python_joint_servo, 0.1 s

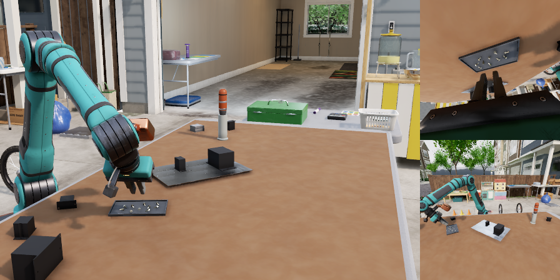R joints 40 23 89 26 99 -142, 655 -376 71, -9 64 -76, -99 -15 -1, 14. Camera 1116 -1372 475, -25 94 -25, 97 26 0
arm.servo_j([0.701, 0.402, 1.550, 0.450, 1.729, -2.476])
arm.gripper.move(0.014)

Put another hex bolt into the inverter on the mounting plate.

arm.servo_j([0.704, 0.409, 1.560, 0.442, 1.720, -2.485])
arm.gripper.move(0.015)
